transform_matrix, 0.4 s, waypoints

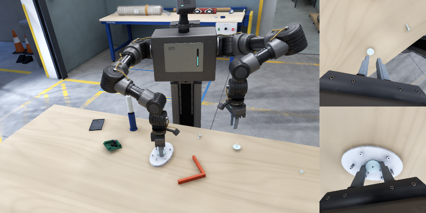R 499 -104 28, 0 0 -100, 99 11 0, 41. L 431 251 152, 0 0 -100, -94 -34 0, 21. Base. Camera 1415 72 865, -84 -15 -52, -13 99 -7
right matrix: -0.110 0.994 0.000 0.499 0.994 0.110 0.002 -0.104 0.002 0.000 -1.000 0.028; gripper: 0.041
left matrix: 0.339 -0.941 0.000 0.431 -0.941 -0.339 0.000 0.251 0.000 0.000 -1.000 0.152; gripper: 0.021
base: 0.000 0.000 0.000

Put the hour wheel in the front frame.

right matrix: -0.118 0.993 0.000 0.498 0.993 0.118 0.002 -0.104 0.002 0.000 -1.000 0.026; gripper: 0.056
left matrix: 0.339 -0.941 -0.001 0.431 -0.941 -0.339 0.000 0.251 0.000 0.000 -1.000 0.152
base: 0.000 0.000 -0.001
